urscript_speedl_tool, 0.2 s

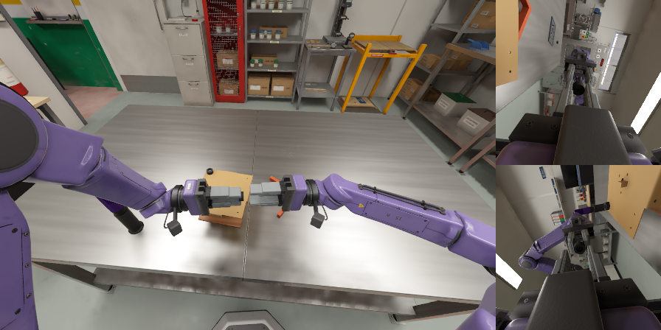R 17 381 271, -100 0 -5, 0 100 0, 36. L -29 383 268, 100 1 5, 1 -100 0, 23. Base. Head -3 45. Camera 588, 0 71 71, 100 0 0

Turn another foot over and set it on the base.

speedl(in_tool([-0.003, 0.005, 0.036, 0.00, 0.00, 0.00]), a=5) # right
rq_move(159) # right
speedl(in_tool([0.000, 0.000, 0.000, 0.00, 0.00, 0.00]), a=5) # left
rq_move(255) # left
set_base([0.000, 0.000, 0.00])
set_head([0.00, 0.00])
